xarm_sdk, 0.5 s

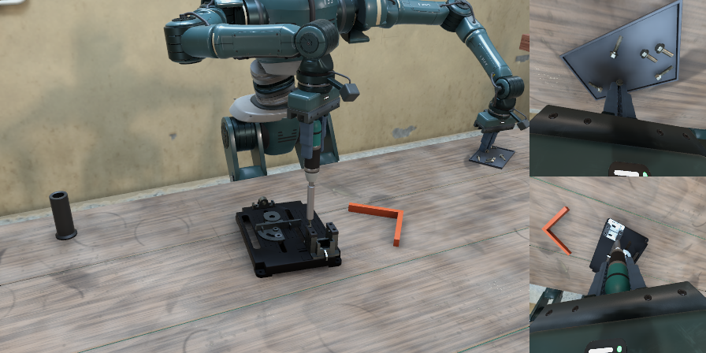R 568 -205 257, 0 1 -100, 50 -87 0, 30. L 288 550 17, -20 1 -98, -8 -100 0, 4. Base. Camera 1364 -634 655, -82 34 -45, 38 92 0
right.set_servo_cartesian([567.7, -205.3, 256.7, -179.8, -0.2, 29.9])
right.set_gripper_position(231)
left.set_servo_cartesian([287.7, 550.0, 17.2, 179.9, 11.8, -4.4])
left.set_gripper_position(28)
base.move(0.0, 0.0, 0.0)

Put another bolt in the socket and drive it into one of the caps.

right.set_servo_cartesian([566.8, -204.4, 253.4, -180.2, -0.3, 29.9])
right.set_gripper_position(0)
left.set_servo_cartesian([287.7, 550.3, 16.1, 180.0, 11.9, -4.4])
left.set_gripper_position(2)
base.move(0.0, -0.2, 0.0)
